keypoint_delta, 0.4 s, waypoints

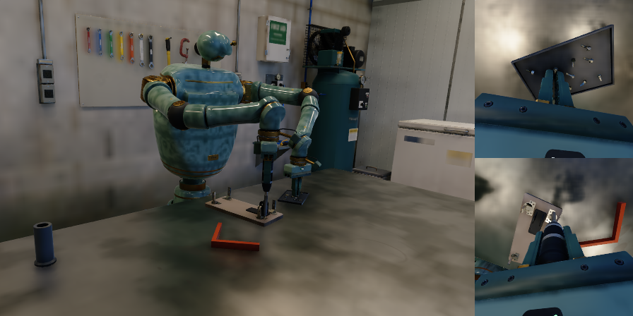R 104 291 1078, 0 100 0, -5 0 -100, 33. L 255 431 1376, 0 100 0, -81 0 -58, 6. Base. Camera 447, 1 21 98, 100 -4 0

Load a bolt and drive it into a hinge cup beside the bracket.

R500504501498501467502501532 L500501500505500503496500496 B500500500
